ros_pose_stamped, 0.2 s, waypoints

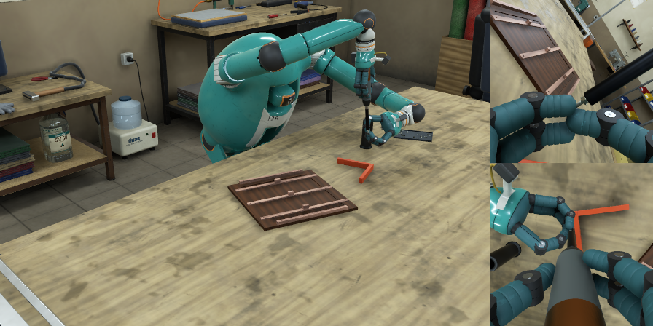R 568 -50 283, 4 14 -99, 22 -97 -13, 21, tips 0 -20 145, 12 17 146, -12 19 146. L 568 -30 128, -21 -97 -15, -63 2 77, 0, tips 0 5 129, 12 -5 130, -12 -4 130. Base. Camera 1552 -1543 813, -66 63 -41, 69 72 -1
right_pose: {position: {x: 0.5682, y: -0.0499, z: 0.2828}, orientation: {x: -0.991, y: -0.111, z: -0.026, w: 0.066}}
right_gripper: {position: 0.0208}
right_thumb: {thumb_x: 0.0000, thumb_y: -0.0200, thumb_z: 0.1449}
right_index: {index_x: 0.0115, index_y: 0.0173, index_z: 0.1455}
right_middle: {middle_x: -0.0115, middle_y: 0.0185, middle_z: 0.1459}
left_pose: {position: {x: 0.5677, y: -0.0303, z: 0.1279}, orientation: {x: 0.684, y: -0.324, z: 0.149, w: 0.636}}
left_gripper: {position: 0.0000}
left_thumb: {thumb_x: 0.0000, thumb_y: 0.0052, thumb_z: 0.1288}
left_index: {index_x: 0.0115, index_y: -0.0048, index_z: 0.1300}
left_middle: {middle_x: -0.0115, middle_y: -0.0044, middle_z: 0.1303}
base: {forward: 0.0000, left: 0.0000, turn_left: 0.000}

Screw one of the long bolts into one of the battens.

right_pose: {position: {x: 0.5678, y: -0.0502, z: 0.2833}, orientation: {x: -0.991, y: -0.111, z: -0.026, w: 0.066}}
right_gripper: {position: 0.0060}
right_thumb: {thumb_x: 0.0000, thumb_y: -0.0042, thumb_z: 0.1389}
right_index: {index_x: 0.0115, index_y: 0.0072, index_z: 0.1416}
right_middle: {middle_x: -0.0115, middle_y: 0.0055, middle_z: 0.1409}
left_pose: {position: {x: 0.5669, y: -0.0295, z: 0.1288}, orientation: {x: 0.681, y: -0.326, z: 0.148, w: 0.639}}
left_thumb: {thumb_x: 0.0000, thumb_y: 0.0049, thumb_z: 0.1277}
left_index: {index_x: 0.0115, index_y: -0.0036, index_z: 0.1288}
left_middle: {middle_x: -0.0115, middle_y: -0.0038, middle_z: 0.1296}
base: {forward: 0.0001, left: -0.0002, turn_left: 0.000}
